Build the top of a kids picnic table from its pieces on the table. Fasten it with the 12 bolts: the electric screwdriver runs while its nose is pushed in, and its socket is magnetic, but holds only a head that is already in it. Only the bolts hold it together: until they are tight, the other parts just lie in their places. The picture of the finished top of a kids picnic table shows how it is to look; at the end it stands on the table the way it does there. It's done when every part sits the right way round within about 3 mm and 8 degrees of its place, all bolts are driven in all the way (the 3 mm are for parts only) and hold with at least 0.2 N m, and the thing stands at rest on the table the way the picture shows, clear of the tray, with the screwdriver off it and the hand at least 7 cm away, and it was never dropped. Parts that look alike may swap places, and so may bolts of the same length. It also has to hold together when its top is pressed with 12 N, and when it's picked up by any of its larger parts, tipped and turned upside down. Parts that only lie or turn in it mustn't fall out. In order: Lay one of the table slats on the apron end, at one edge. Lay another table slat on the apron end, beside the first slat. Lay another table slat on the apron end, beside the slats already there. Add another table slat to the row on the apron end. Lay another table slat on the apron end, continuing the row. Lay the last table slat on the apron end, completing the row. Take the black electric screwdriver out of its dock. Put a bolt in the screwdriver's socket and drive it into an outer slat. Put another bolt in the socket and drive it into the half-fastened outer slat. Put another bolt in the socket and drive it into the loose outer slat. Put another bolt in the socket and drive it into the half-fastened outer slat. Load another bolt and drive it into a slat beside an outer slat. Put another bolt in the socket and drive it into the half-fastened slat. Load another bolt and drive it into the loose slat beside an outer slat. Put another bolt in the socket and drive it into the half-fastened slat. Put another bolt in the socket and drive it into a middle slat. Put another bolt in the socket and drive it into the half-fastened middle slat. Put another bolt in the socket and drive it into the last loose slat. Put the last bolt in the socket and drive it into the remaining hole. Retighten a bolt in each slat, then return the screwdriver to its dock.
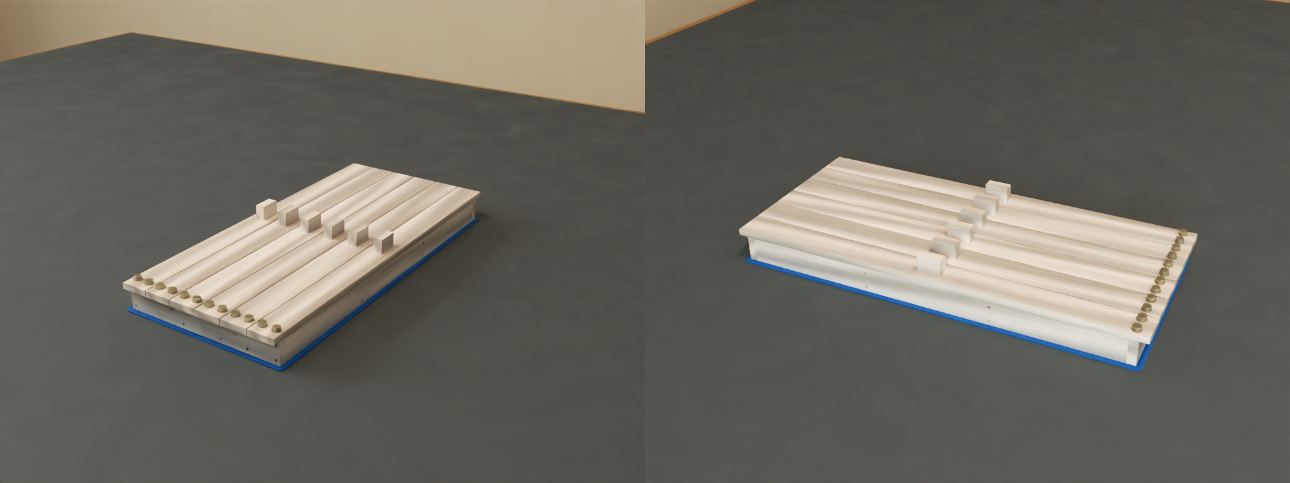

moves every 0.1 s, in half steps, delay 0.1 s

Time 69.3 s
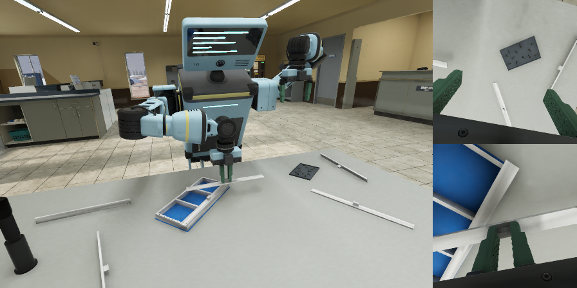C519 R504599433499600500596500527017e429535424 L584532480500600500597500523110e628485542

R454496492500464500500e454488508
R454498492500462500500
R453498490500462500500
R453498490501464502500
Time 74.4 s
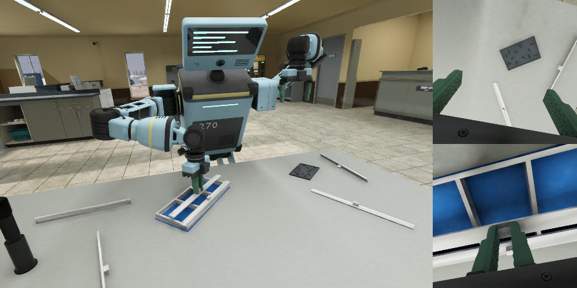C519 R479605425499600500552501586017e404537431 L584532480500600500597500523110e628484542

R514516492e518502492
R507512496
R502508499
R501504497
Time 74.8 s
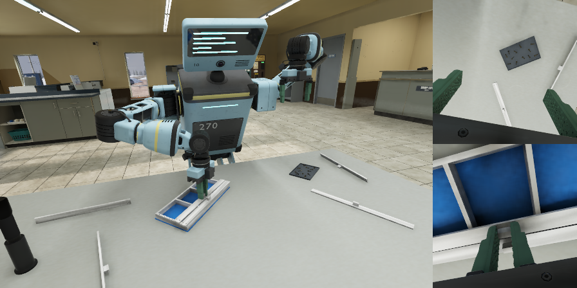C519 R482609423499600499552502586017e408538429 L584532480500600500597500523110e628485542

R502504499
R502504499
hold
R502504499
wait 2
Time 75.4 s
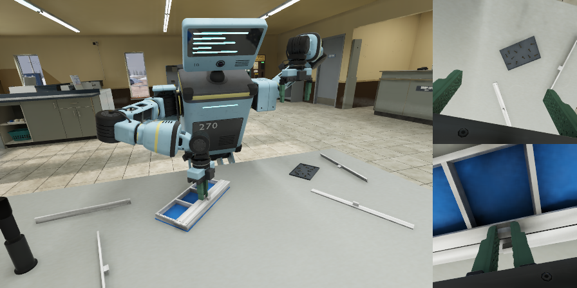C519 R483610423499600499551501586017e408538429 L584532480500600500597500523110e628485542

R502506499
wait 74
R502506499500500500517
hold
hold
hold
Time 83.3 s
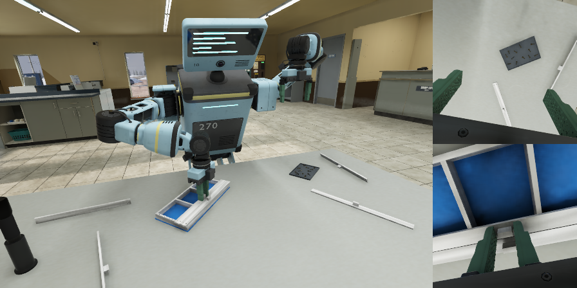C519 R483610422499600499552501586031e408538429 L584532480500600500597500523110e628485542

R502500503
R499488503
R495472496497506499500
R489456485495514496500
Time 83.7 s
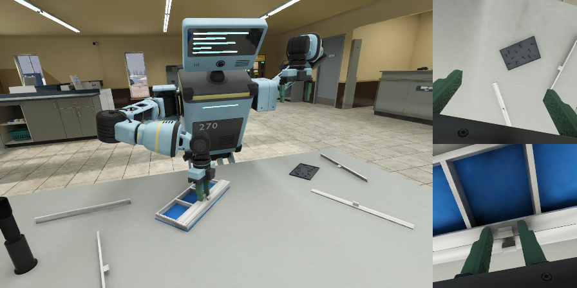C519 R483609423499600499552501586034e408538429 L584532480500600500597500523110e628485543

R484454475496522493500
R478470464495530491500
R473486460492534491500
R473496460490536490500
